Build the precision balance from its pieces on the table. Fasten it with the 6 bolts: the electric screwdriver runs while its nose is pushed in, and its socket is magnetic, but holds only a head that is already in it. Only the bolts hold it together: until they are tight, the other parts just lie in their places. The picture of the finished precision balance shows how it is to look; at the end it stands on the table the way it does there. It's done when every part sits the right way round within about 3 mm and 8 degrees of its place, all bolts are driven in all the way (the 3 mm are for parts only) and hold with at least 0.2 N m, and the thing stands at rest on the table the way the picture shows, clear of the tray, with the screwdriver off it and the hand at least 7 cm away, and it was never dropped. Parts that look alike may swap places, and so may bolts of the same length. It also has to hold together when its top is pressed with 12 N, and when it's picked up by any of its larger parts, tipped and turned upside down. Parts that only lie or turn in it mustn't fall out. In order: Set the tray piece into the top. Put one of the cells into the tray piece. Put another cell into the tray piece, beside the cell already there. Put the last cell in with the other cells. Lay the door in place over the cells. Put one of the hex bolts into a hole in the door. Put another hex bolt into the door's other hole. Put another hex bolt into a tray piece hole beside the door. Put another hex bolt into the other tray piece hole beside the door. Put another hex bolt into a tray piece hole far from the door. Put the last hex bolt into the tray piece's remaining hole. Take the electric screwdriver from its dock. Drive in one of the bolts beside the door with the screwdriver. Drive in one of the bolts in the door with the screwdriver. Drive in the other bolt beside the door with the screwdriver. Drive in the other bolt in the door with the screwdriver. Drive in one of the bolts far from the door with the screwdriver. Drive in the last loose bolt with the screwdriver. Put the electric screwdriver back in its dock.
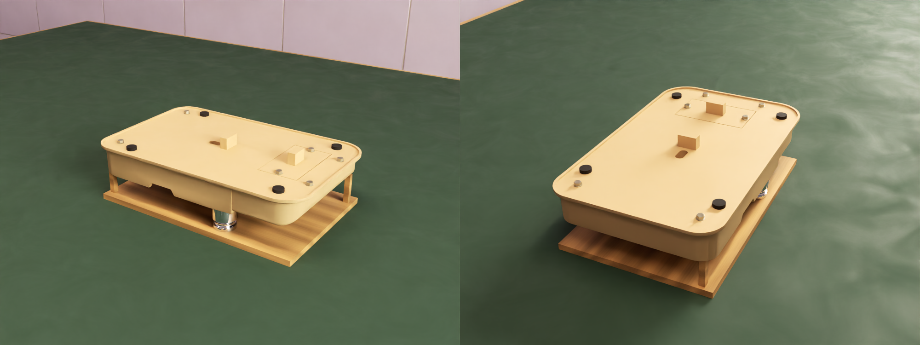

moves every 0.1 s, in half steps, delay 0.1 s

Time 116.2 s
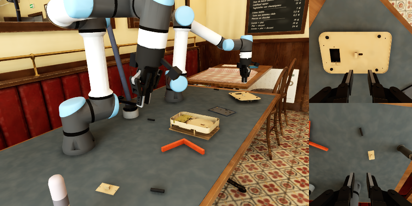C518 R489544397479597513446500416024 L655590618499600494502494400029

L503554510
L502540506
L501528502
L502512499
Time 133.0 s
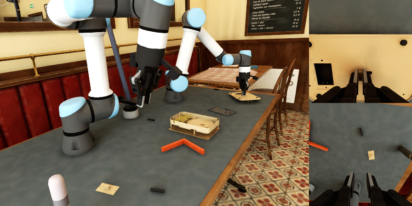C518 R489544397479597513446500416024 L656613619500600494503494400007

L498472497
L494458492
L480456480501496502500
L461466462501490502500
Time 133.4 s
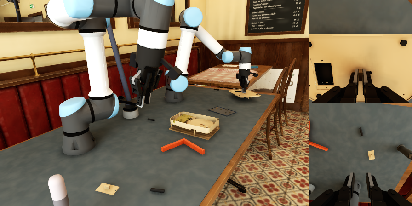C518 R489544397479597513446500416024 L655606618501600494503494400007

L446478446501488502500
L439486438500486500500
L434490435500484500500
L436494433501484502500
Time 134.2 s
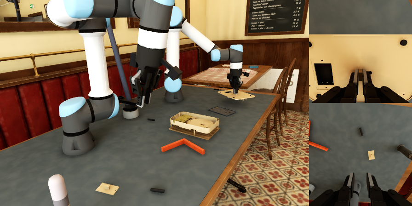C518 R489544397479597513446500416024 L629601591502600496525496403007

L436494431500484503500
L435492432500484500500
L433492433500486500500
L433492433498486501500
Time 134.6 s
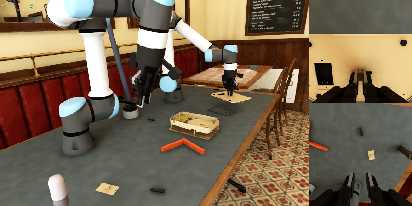C518 R489544397479597513446500416024 L615599576502600498537497407007

L435492432498484501500
L435492429500484503500
L435492432500484503500
L434492435498486501500
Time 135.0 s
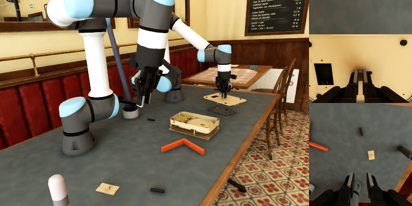C518 R489544397479597513446500416024 L600598561502600498548498412007

L434492435500486500500
L439490434501484502500
L436490431500484503500
L435490429498484501500
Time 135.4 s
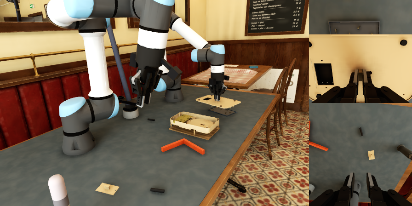C518 R489544397479597513446500416024 L586596546502600500558498419007

L435490429498484501500
L436490431500486503500
L436490431500486503500
L435492432500484503500
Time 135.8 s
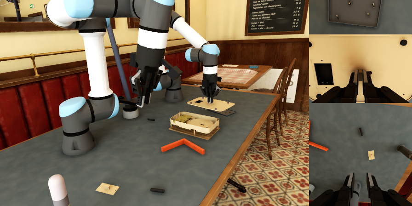C518 R489544397479597513446500416024 L571594531502600500567499426007

L433494430498484501500
L436498431498486501500
L443498436500486503500
L450498445500488503500
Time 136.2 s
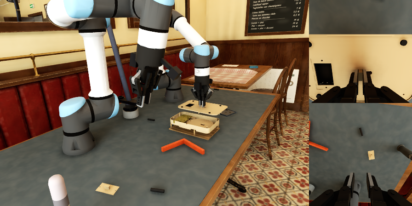C518 R489544397479597513446500416024 L557593516501600501576499434007

L465500461498492501500
L484508482
L496510495
hold
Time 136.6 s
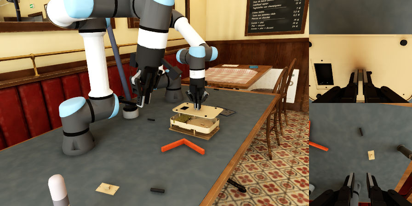C518 R489544397479597513446500416024 L550594509501600501579500438007

hold
L501500502
hold
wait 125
L498500497
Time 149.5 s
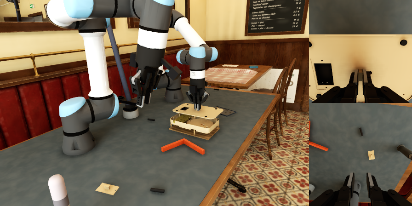C518 R489544397479597513446500416024 L551594509501600500579500438007

L494502492498500501500
L489506486495500504500
L483506481492500506500
L480508477492500506500
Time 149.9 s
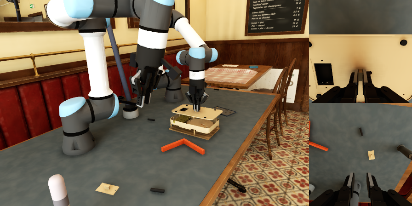C518 R489544397479597513446500416024 L549595507499600498579500438007

L483510481494500505500
L487514487495500504500
L492516493497500502500
L498518497
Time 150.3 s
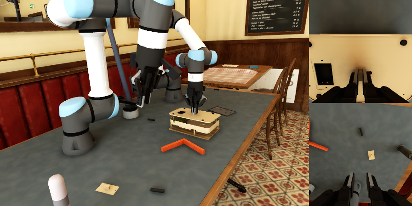C518 R489544397479597513446500416024 L545598503496600494579500438007

L499516498
L500512500
L500508500
L500506500
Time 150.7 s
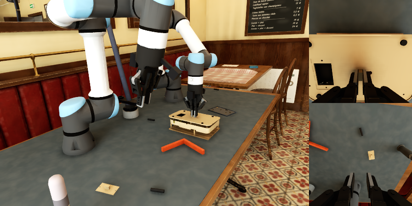C518 R489544397479597513446500416024 L545601503495600494579500438007

L501504502
hold
L502502503
hold
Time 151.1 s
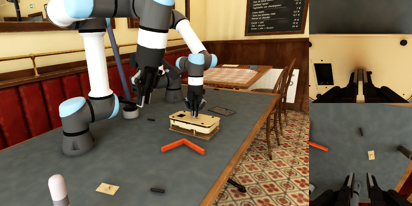C518 R489544397479597513446500416024 L545602503495600494579500438007

L502502503
L502502503502500499500
L501504502503500498500
L501504502505500496500
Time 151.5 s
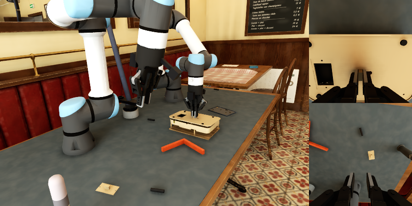C518 R489544397479597513446500416024 L546602504496600495579500438007

L500504500505500496500
L500504500505500496500
L500504500503500498500
L501504502503500498500
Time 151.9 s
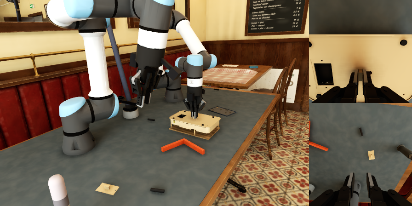C518 R489544397479597513446500416024 L546603503499600499579500438007

L501504502503500498500
L501504502
hold
hold
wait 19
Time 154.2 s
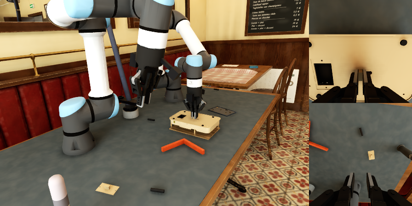C518 R489544397479597513446500416024 L546603504500600500579500438007

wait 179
L500504500502500499519
hold
hold
hold
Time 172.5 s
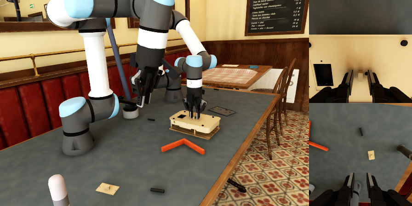C518 R489544397479597513446500416024 L546604504501600501579500438025

hold
R500504500 L500494500
R502512499500498500500 L501486502
R505528496500496500500 L504474505
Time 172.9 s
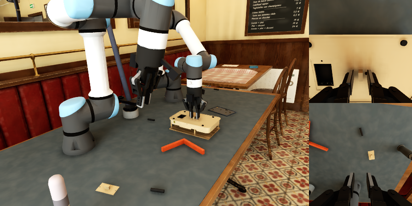C518 R489545397479597513446500416024 L546603504501600501579500438026

R508546494500494500500 L509464511498498501503
R511564494500492500500 L519468531498492501503
R512578493500490500500 L533482556498486501503
R515588493500488500500 L543492573498484501495
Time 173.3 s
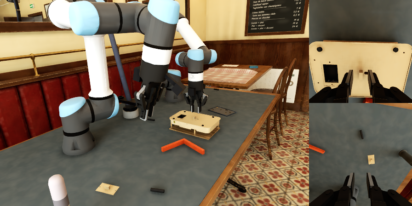C518 R491557395478597513451500413024 L549596509500600499581500442029

R519592493499486498500 L550496580498482501500
R521592494497486500500 L549500583498480501500
R519594495497488500500 L548500582498480501500
R519596495499488498500 L546502583498482501500
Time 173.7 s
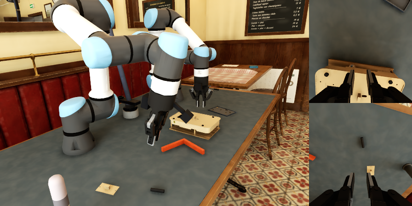C518 R495577394476596511460500408024 L559596527499600497589500454024

R518594494499488498500 L546504583498482501500
R517594492499488498500 L546502583498480501500
R517588492499488498500 L547500580500480500500
R514580495499488498500 L548498582500480500500
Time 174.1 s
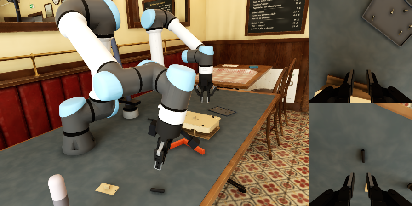C518 R498598392475597509468501405024 L569596545498600494594500467024

R510568497499492498500 L549500583498480501500
R506552498499496498500 L549502586498482501500
R503534500 L546504586500482500500
R501518502 L543502585499480498500
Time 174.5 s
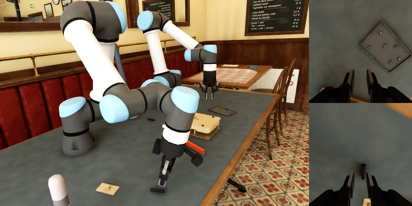C518 R500611391475597508473501404024 L580596563498600491598501481024

L543502588499480498500
L540504588500480500500
L539504589500480500500
L536502589499480498500
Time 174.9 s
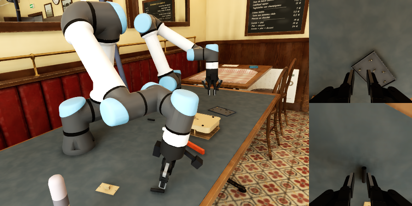C518 R500613392476597507473500404024 L589597582499599489600500496024

L534502587499482498500
L536506589500482500500
L535506591500480500500
L533506588499480498500
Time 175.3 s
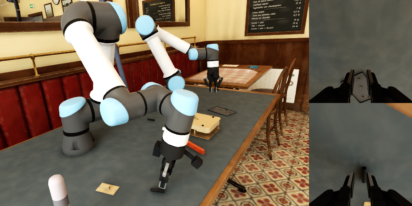C518 R500612392476597507473500404024 L596598601501599486599500510024

L534508590499480498500
L534510590500480500500
L532508594500480500500
L529508596499480498500
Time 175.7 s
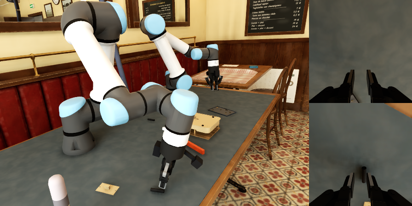C518 R500612392476597507473500404024 L603600621504599485597500525024

L525506594499482498500
L523508591499482498500
L526508589499480498500
L525510592499480498500
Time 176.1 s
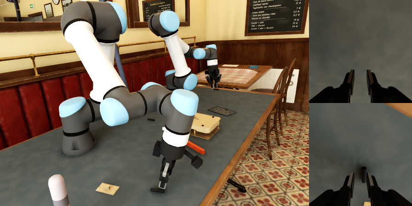C518 R500612392476597507473500404024 L609602641507598483592500539024

L525508594499482498500
L523508596499480498500
L526510596499480498500
L526510596499480498500
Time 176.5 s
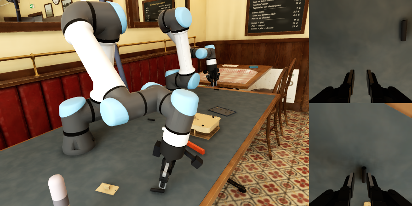C518 R500612392476597507473500404024 L614603661511598482585500552024

L525508594500480497500
L525510592500482497500
L523514588499482498500
L517522571499486498500
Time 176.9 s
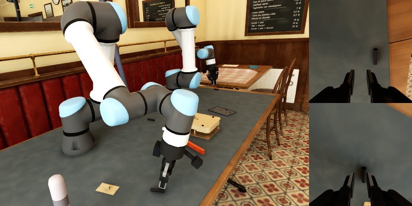C518 R500612392476597507473500404024 L619606682514597482577501563024

L509530548500490497500
L504532525
R500500500 L503526508
L503516500
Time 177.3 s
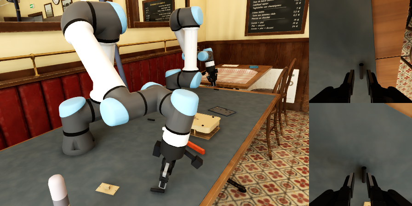C518 R500612392476597507473500404024 L621612691516597482573500568024

hold
L499500498
hold
hold
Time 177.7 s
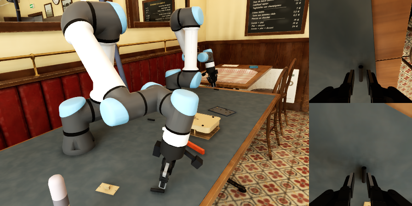C518 R500613392476597507473500404024 L621613691516597482573500568024

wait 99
R500502497498498501500
R501508494
R499516493500498500500
R500520490500498500500
